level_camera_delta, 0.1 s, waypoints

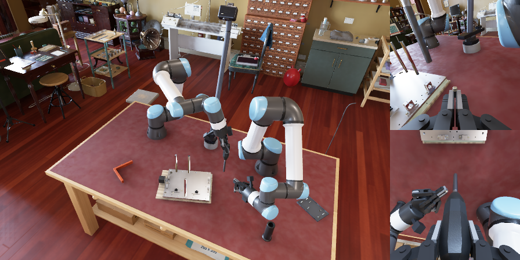R 184 919 1048, 33 94 -4, 9 1 100, 32. L 256 1129 990, -44 24 87, 89 21 40, 2. Camera 1252, 1 61 79, 100 -2 0

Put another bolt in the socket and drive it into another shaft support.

R500499500499500499490 L460504513517500488498
